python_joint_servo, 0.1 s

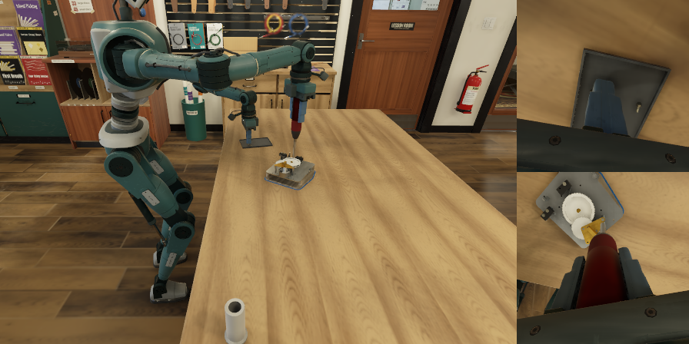R joints 90 45 -84 69 -92 95 7, 564 -330 265, 0 0 -100, 30 -95 0, 36. L joints 50 12 -69 75 50 -89 56, 471 36 25, 0 0 -100, 0 100 0, 0. Torso joints 429. Base. Camera 204 -1240 605, 21 84 -50, 97 -23 1
right.servo_j([1.568, 0.785, -1.466, 1.209, -1.613, 1.666, 0.118])
right.gripper.move(0.036)
left.servo_j([0.875, 0.213, -1.207, 1.312, 0.875, -1.550, 0.971])
left.gripper.move(0.000)
torso.move(0.429)
base.move(0.000, 0.000, 0.000)

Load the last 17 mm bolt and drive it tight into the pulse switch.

right.servo_j([1.572, 0.785, -1.464, 1.208, -1.612, 1.670, 0.117])
right.gripper.move(0.000)
left.servo_j([0.871, 0.211, -1.211, 1.302, 0.871, -1.540, 0.964])
